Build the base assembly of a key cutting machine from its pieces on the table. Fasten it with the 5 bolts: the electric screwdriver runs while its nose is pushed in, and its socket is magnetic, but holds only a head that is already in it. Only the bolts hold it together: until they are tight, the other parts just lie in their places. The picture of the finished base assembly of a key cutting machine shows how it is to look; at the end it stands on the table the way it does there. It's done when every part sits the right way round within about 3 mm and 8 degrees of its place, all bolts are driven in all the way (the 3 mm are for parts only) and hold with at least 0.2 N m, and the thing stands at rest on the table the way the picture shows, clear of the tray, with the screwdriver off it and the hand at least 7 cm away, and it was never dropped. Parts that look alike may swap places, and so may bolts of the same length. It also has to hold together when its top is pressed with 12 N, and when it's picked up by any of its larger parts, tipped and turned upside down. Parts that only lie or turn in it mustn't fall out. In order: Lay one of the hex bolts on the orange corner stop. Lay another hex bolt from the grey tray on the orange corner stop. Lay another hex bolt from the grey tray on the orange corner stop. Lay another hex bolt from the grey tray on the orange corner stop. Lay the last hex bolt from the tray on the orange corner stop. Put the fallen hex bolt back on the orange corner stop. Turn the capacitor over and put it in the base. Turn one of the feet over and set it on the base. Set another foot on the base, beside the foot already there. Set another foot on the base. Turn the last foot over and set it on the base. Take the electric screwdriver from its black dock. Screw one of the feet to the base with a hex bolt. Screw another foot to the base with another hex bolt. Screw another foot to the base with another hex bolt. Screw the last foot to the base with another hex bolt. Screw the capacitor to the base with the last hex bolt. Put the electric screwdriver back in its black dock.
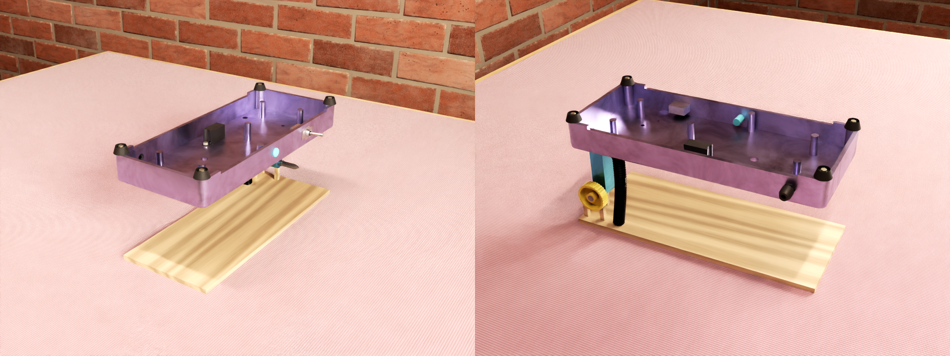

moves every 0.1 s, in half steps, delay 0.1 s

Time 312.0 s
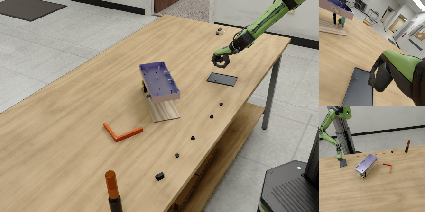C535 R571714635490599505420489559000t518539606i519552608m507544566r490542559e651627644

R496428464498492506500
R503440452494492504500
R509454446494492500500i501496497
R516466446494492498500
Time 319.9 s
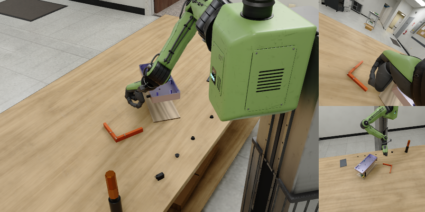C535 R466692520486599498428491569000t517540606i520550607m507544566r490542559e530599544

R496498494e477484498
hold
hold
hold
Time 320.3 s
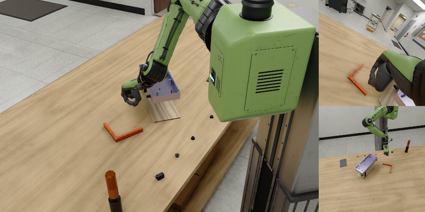C535 R464691519486599498426491567000t517540606i519550607m507544566r490542559e521592544

hold
hold
hold
hold
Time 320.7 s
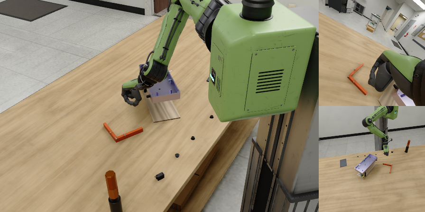C535 R464691519487599498426491567000t517540606i519550607m507544566r490542559e521592544

hold
hold
R492494504501502503500
R483486511504506508500
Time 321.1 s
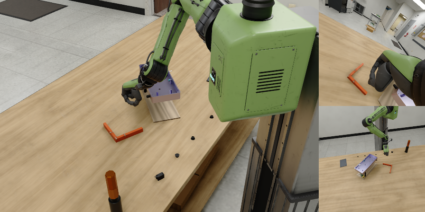C535 R464691519486599498427491567000t517540606i519550607m507544566r490542559e521592544

R471478521506512513500
R464468529509516516500
R456458537510520519500
R452454542509522521500
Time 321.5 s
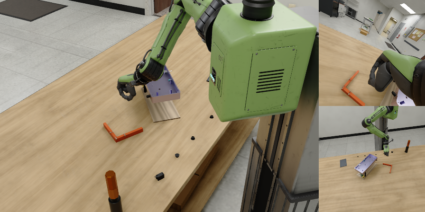C535 R457685525477597505435480573000t517540606i519550607m507544566r490542559e523594544

R452450544509524522500
R457448542509526522500
R464446540509528522500
R468446539507528522500
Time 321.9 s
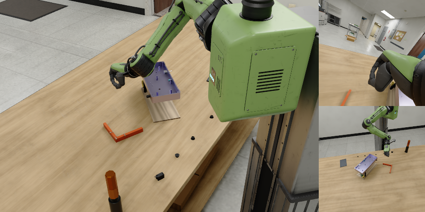C535 R446675535464591517454466582000t517540606i519550607m507544566r490542559e524597544

R471448538508528520500
R475450538506528519500
R482452538503530520500
R487456536501530520500t501502499
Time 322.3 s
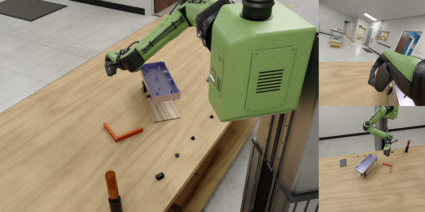C535 R441665542456585528475458588000t517540606i519550607m507544566r490542559e526604543

R492462533500530517500
R495466530499530515500
R497472526496532516500
R501480522493532514500
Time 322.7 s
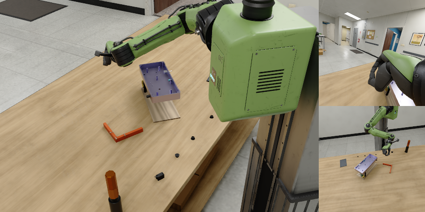C535 R438655551454579539505458591000t518540606i519550607m507544566r490542559e525611540

R504490518491532512500
R507500515489530511500
R508510512488530510500
R511522506486530508500
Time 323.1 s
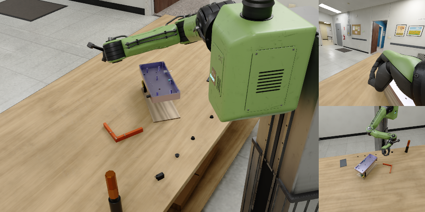C535 R438654555456578544530466589000t518540606i519550607m507544566r490542559e522620536

R511536500483530506500
R512552496482528504500
R515564488482528502500
R518576481480526501500
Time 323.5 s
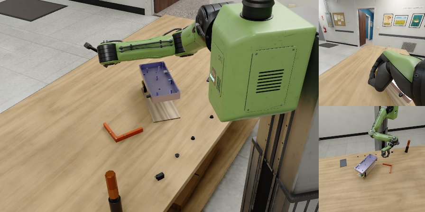C535 R441664554463583543551479584000t518540606i519550607m507544566r490542559e518630530

R522584476481524499500
R526586471484522498500
R527584467484520496500
R528584466485518494500
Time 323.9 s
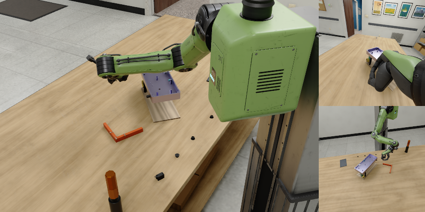C535 R445680550470588537564489576000t518540606i519550607m507544566r490542559e517640521

R528584464485516494500
R528580464487516495500
R530578460488516493500
R531576458488514493500
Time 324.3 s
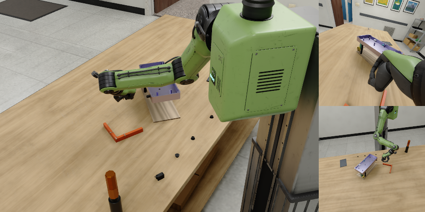C535 R453701541479593530574495567000t518540606i519550607m507544566r490542559e518648512

R531570456488512493500
R530564454489512494500
R527554457491512495500
R525546462491510495500
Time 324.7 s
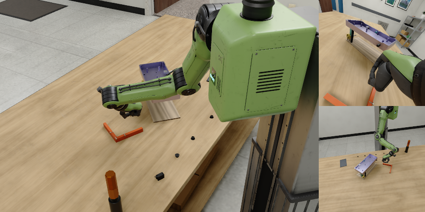C535 R460716531486596524580497560000t518540606i519550607m507544566r490542559e518654504

R518538468493506495500
R514530473495504496500
R511518483497504497500
hold
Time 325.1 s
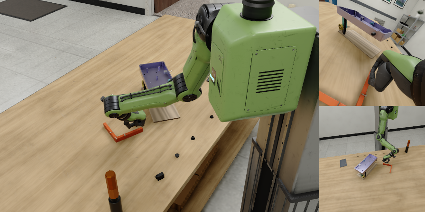C535 R464724525491597520583497556000t518540606i519550607m507544566r490542559e519658499

hold
hold
hold
R500500500
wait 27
Rt500503499
hold
hold
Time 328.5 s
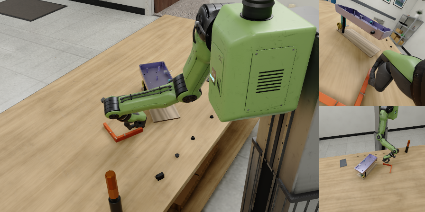C535 R465724524491598520583496555000t518540606i519550607m507544566r490542559e519658498

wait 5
R498502499
R499506497
R497508497500502500500
R495508496499502502500
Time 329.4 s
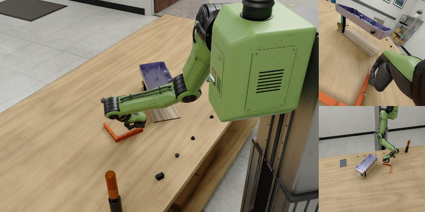C535 R465725524491598520583497555000t518541606i519550607m507544566r490542559e518658498

R495510496497502501500
R497510497
R497510497
R497510497499502502500
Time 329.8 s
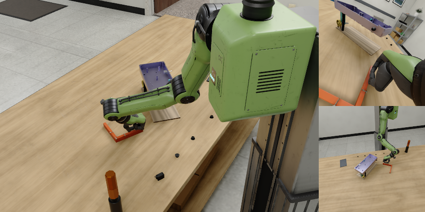C535 R464727523491598519584498554000t518541606i519550607m507544566r490542559e517658496

R495508496
R495508496498502499500
hold
R500502500500500500500
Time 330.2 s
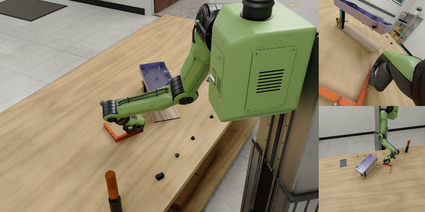C535 R463728523490598518585499553000t518541606i519550607m507544566r490542559e515658495

R500502500
R500504500
hold
R500502500500500500500
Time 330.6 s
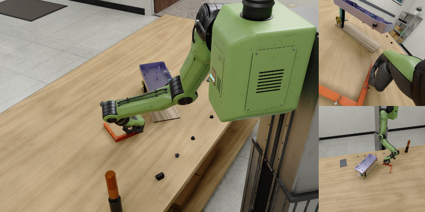C535 R463730523491598518585499553000t518541606i519550607m507544566r490542559e515658495

R500502500
hold
R501504498
hold
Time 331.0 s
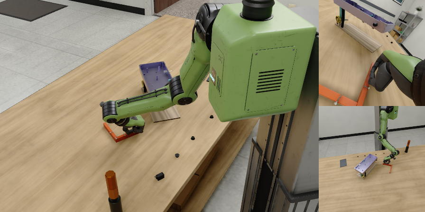C535 R463730523491598517585499553000t518541606i519550607m507544566r490542559e515658495

R500500500
hold
hold
hold
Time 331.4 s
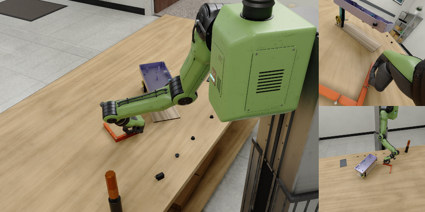C535 R463730522491598517585499553000t517541606i519551607m507544566r490542559e515658495

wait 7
R499502502
R499502504
R499502504
R497502503
R496502505
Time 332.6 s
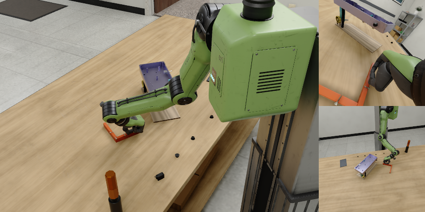C535 R463730523491598518585499553000t517541606i519551607m507544566r490542559e514658495

hold
hold
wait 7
Rt501500499i500501500m500500502r500500502
Rt500497500i499505501m500499504r500499505
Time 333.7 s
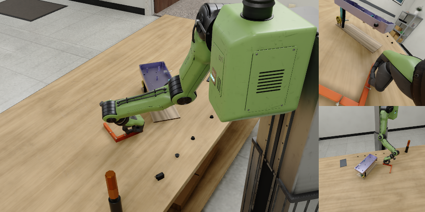C535 R462730523491598518585499553000t517541606i519551607m507544566r490542559e514658495

Rt501495501i499507501m500500503r500499506
Rt500495501i499506501m500500502r500499505
Rt500495501i499505501m500500502
Rt500496501i499504501
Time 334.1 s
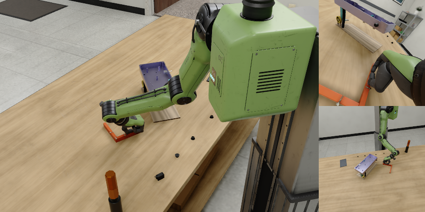C535 R462730523491598517585499553000t518538605i519556607m507544570r490540565e514658495

Rm500500502
Rt500498502m500500502
Rt500499501i500501501m500500503
Rt500503499i500497499m499500500r500500498
Rt500505498i501495498m500500497r500500497
Rr500500497
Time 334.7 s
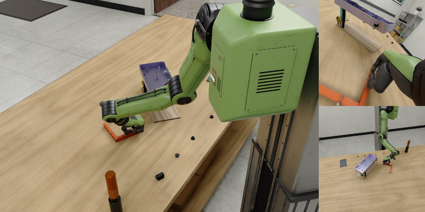C535 R462730523491598518585499553000t518536606i518559607m506544573r490540566e514658495

Rm500500497r500500497
Ri500499500m500500497r500500497
Rt500496502i499504502m500499504r500500503
R500500500m500500505
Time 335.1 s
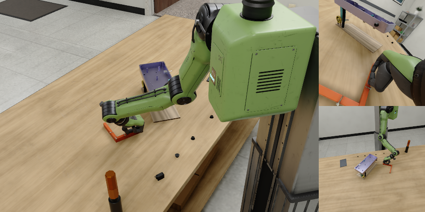C535 R462730524491598517585499553000t518540604i519554606m506544569r490540562e514658495

Rr500500504
Rt500498502
Rt500498502i500502502
hold
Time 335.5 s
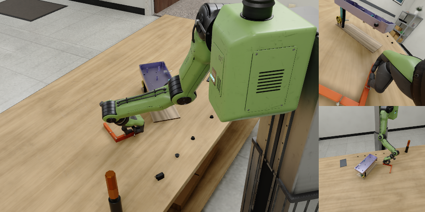C535 R462730523491598517585499553000t518537605i519558607m507544574r490540566e514658495

Rt499497502i499502502
hold
hold
hold
Rt500497501
hold
hold
hold
Rt500498502
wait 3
Ri500501500
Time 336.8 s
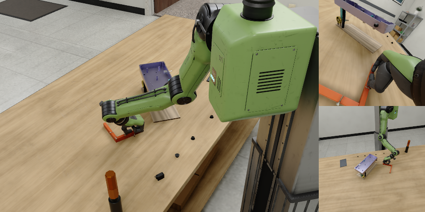C535 R462730523490598518585499553001t518535606i518559608m507544574r490540566e514658495

hold
hold
hold
hold
hold
Rt499498501
hold
hold
hold
Rt500499502
Ri500500501
hold
hold
Ri499499500
hold
Rt499499501
hold
hold
hold
hold
hold
hold
hold
Rt500499500
Ri500500499
hold
hold
hold
Ri499500501
hold
hold
hold
hold
Rt499500500
Ri499501501
hold
hold
hold
Rt501500500
hold
Ri499502501
Rt500500501
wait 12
Ri499501502
Rt499499502
hold
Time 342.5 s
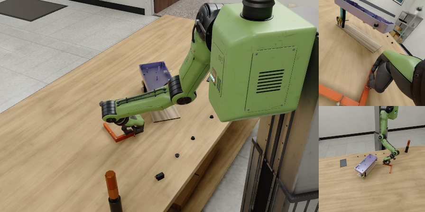C535 R462730523490598518585499553000t518536606i518558608m507544574r490540566e514658495

hold
hold
Rt500499501
hold
Ri500501500
hold
Rt500498500
hold
hold
Ri499501501
hold
hold
hold
Rt499499502
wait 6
Rt500498501
hold
hold
hold
hold
Rt500498500
hold
Ri500501500
hold
Rt499500500
Ri499501501
hold
Rt500501500
hold
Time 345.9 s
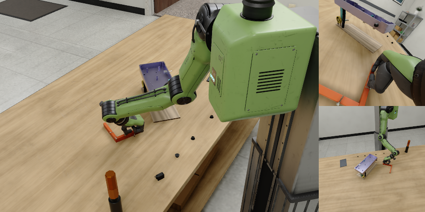C535 R462730523491598518585499553000t517536606i518558607m507544574r490540566e514658495

hold
hold
Rt500500501
hold
hold
hold
hold
hold
Rt501500501
hold
hold
Rt500499501i499501501
hold
hold
hold
Rt500498501
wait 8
Rt499498502
hold
Rt499497502
R500496500t500493502i499505501
R500480500503498499500t500492502
R502464501503496499500
R503460499503494499500t500501499i500500499
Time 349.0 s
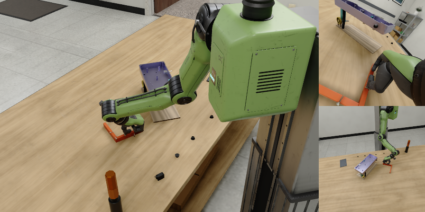C535 R462728524491598518585498553007t517531608i518562609m507544574r490540566e515658496

R504468500503496499500i500499499
R502484501
Rt500502499
hold
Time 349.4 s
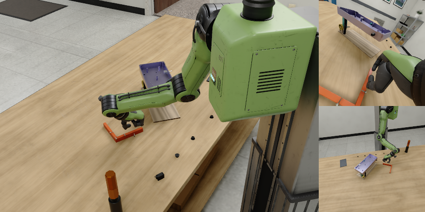C535 R463721523491598520583497556007t518531607i518562608m507544574r490540566e517658498

hold
hold
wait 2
B499500501
R497498497500498500500 B495500506
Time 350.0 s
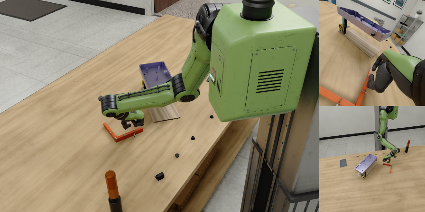C535 R462722524491598520583497556005t518533606i518562608m507544574r490540566e517658498

R493496491497496501500 B488500514
R488496485495496502500 B480500524
R486494480495496502500 B472499533
R485494477493494502500 B465499541
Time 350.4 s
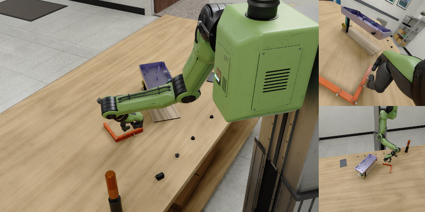C535 R461721518489598517579498561005t518533606i518562608m507544574r490540566e518658496

R483494477493494502500 B458498548
R487496478495494502500 B452498555
R489496479495494502500 B447497561
R491496479496494500500 B443496567
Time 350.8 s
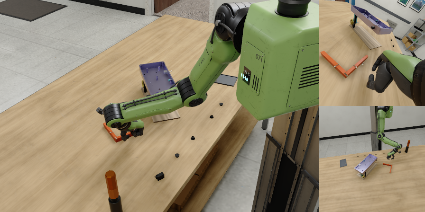C535 R463720502486598510567502575005t518533606i518562608m507544574r490540566e524658491

R491496479496496500500 B439496572
R494498483496496500500 B436496574
R496500488 B433495577
R498500489496498500500 B432495580
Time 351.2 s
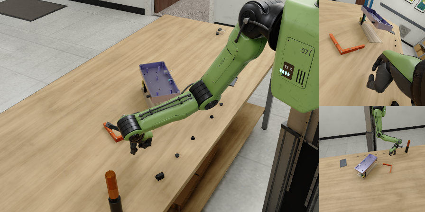C535 R472720481484599502546505589005t518533606i518562608m507544574r490540566e535659487

R499500491 B431495580
B432495579
R500500500 B434495577
R499500504500500500500 B436495575
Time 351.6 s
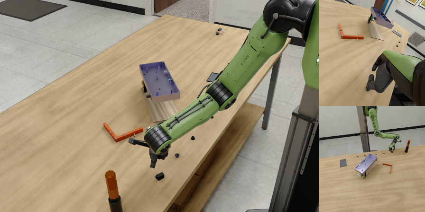C535 R490719464484599497522507597005t518533606i518562608m507544574r490540566e549659486

R497502507502500501500 B439495571
R496502511502502501500 B442496566
R497504514504504501500 B446496560
R496504518504504501500 B452497555
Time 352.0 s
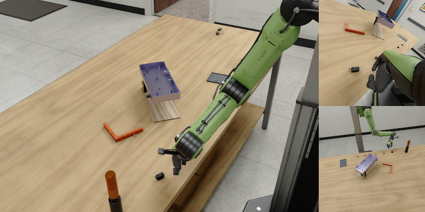C535 R508719456485599494500506600005t518533606i518562608m507544574r490540566e561659490

R493502519504504501500 B459497547
R490504520505504504500 B465498539
R490504522505506504500 B472498530
R488504526505506504500 B480499523
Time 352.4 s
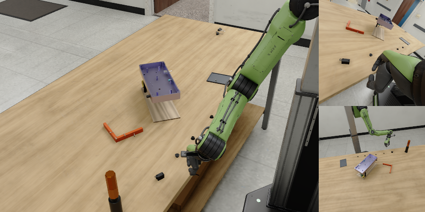C535 R520720457483599495487503599005t518533606i518562608m507544574r490540566e568658496

R490506526505506504500 B487499514
R491506524505506504500
R492504522505506504500 B495499500
R490504520505504504500 B488499496
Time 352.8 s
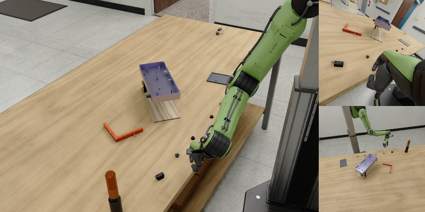C535 R521721463480598499488499599005t518533606i518562608m507544574r490540566e569658501

R494502521503504503500 B478499491
R497500526503504503500 B469499482
R496502528503504503500 B460500474
R494504528503504503500 B452501468
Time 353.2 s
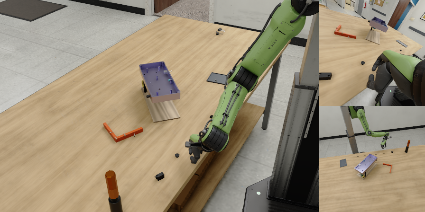C535 R522722477478597503492495600005t518533606i518562608m507544574r490540566e571657512

R495504524503504503500 B445502466
R498502516503504503500 B440502464
R502500511 B436502463
R502500507 B433503462
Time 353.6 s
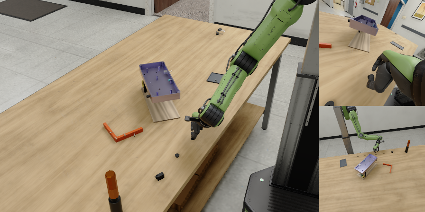C535 R526723515476597508504493600005t518533606i518562608m507544574r490540566e579657543

B432503462
R501500503 B432503463
R503498499 B433504465
R502498494 B436504467
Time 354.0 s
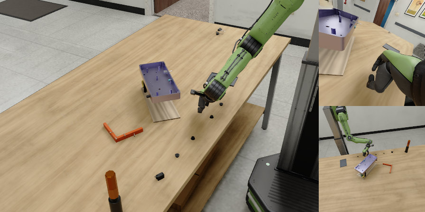C535 R538723558477597511514492599005t518533606i518562608m507544574r490540566e594657579

R501498492 B440503472
R501498485498498499500 B446503476
R502498484 B452502478
R499498485498498499500 B460502483
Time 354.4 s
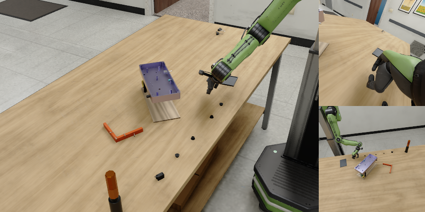C535 R553723593478597512523493597005t518533606i518562608m507544574r490540566e610657610

R498498482499498497500 B468502487
R499498485499496497500 B478502491
R498498482496496499500 B488501497
R497498480
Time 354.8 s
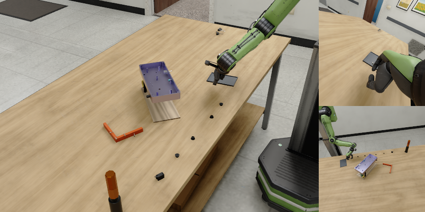C535 R562722609480597510526495596005t518533606i518562608m507544574r490540566e620657624

R496498482498498499500
hold
hold
hold
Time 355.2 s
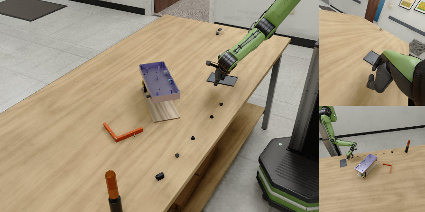C535 R562722605480598508524497597005t518533606i518562608m507544574r490540566e620658623

hold
hold
hold
hold
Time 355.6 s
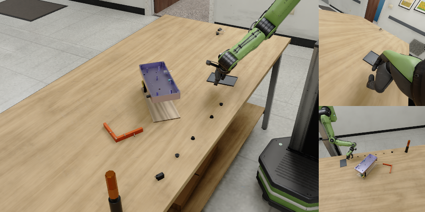C535 R563722606480598508524497597005t518533606i518562608m507544574r490540566e620658624

R501498498
R500500500 B500500500
hold
hold
